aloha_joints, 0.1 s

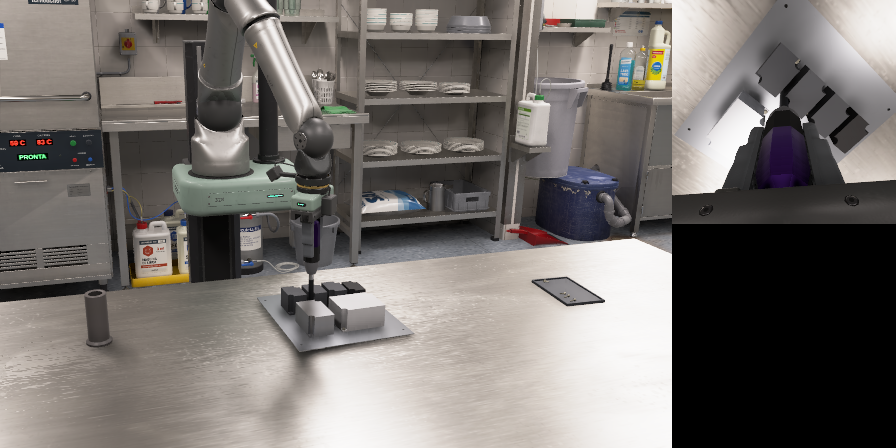R joints 4 38 20 111 -20 36 -21, 504 101 151, -3 0 -100, -77 64 2, 31. Torso joints 584. Base. Camera 1755 -285 595, -90 31 -29, 32 95 2
[0.077, 0.665, 0.357, 1.942, -0.356, 0.627, -0.366, 0.28, 0.584, 0.000, 0.000, 0.000]

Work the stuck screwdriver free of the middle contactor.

[0.052, 0.654, 0.335, 1.962, -0.380, 0.592, -0.336, 0.19, 0.584, 0.000, 0.000, 0.000]
